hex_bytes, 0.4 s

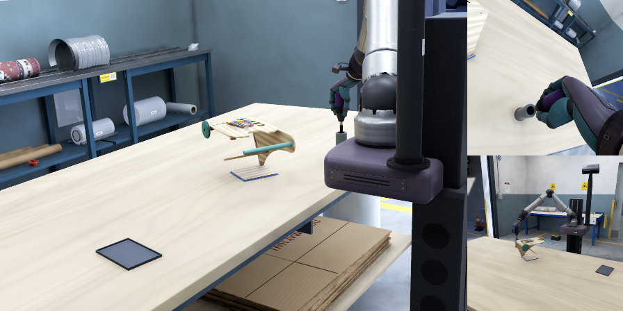R 340 457 2002, 0 100 0, -50 0 87, 26, tips 15 26 124, 21 67 126, 3 66 126, -13 59 122, -28 61 109. Base. Camera 622, -2 28 96, 100 6 0

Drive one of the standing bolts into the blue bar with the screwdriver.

7F78015EA800800800E238008008008008008008097F27F2800800800800800800800800800
